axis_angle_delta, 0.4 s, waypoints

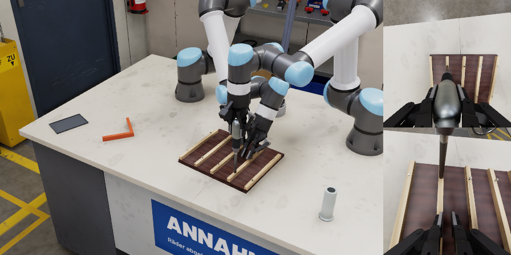R 412 66 53, 50 -17 -85, -10 -99 13, 14. L 515 69 215, 0 0 -100, -10 -100 0, 35. Camera 1658 631 1026, -71 -46 -54, -54 84 -2

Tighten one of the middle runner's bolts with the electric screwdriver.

right position: 0.0 -0.1 0.0; rotation: -0.92 0.30 -0.23 0.2; gripper: 1.4
left position: 0.1 -1.9 1.7; rotation: 0.10 0.02 -1.00 0.1; gripper: 2.6
